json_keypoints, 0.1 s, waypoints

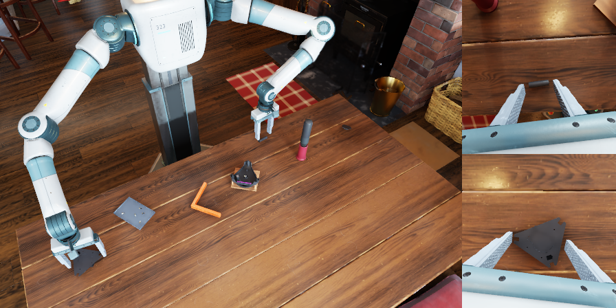R 576 -633 26, -2 -2 -100, -15 -99 2, 116. L 378 281 47, 0 0 -100, 9 -100 0, 62. Base. Camera 1318 -409 1220, -58 31 -75, 49 87 -2
{"right": {"points": [578.3, -631.4, 146.3, 585.5, -566.1, 25.1, 565.7, -700.5, 27.6]}, "left": {"points": [377.6, 281.1, 167.1, 381.3, 240.2, 47.0, 373.8, 322.2, 47.1]}, "base": [0.0, 0.0, 0.000]}

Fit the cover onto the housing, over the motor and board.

{"right": {"points": [577.9, -631.1, 146.3, 582.5, -585.8, 25.3, 568.7, -680.8, 27.3]}, "left": {"points": [377.7, 281.7, 166.8, 381.3, 240.9, 46.7, 373.8, 322.9, 46.9]}, "base": [-0.1, 0.1, 0.001]}
